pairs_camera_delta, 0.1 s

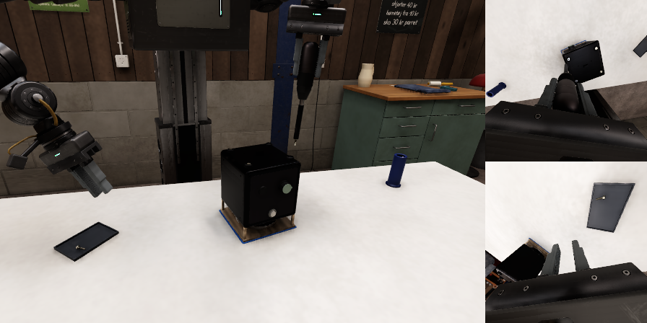R -310 60 607, 44 81 39, -87 28 40, 24. L 140 -198 605, -8 93 37, -99 -13 10, 35. Base. Camera 447, 2 -92 -40

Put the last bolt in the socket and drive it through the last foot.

R: position x=-15 y=+30 z=-1 rotation rx=+9.1 ry=+21.4 rz=+10.4 | L: position x=+9 y=+5 z=+2 rotation rx=+0.4 ry=+9.2 rz=+0.8 grip=-35 | base forward=+0 left=+0 turn_left=+0.0
